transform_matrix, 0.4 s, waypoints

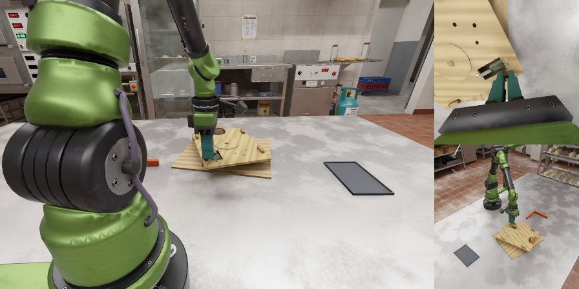R 317 -110 58, 0 0 -100, -99 11 0, 11. Camera -174 -122 314, 90 -2 -43, -3 -100 -1
matrix: -0.112 -0.994 0.000 0.317 -0.994 0.112 -0.005 -0.110 0.004 0.000 -1.000 0.058; gripper: 0.011

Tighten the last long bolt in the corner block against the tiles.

matrix: 0.475 -0.880 0.002 0.321 -0.880 -0.475 -0.003 -0.110 0.003 0.000 -1.000 0.058; gripper: 0.012
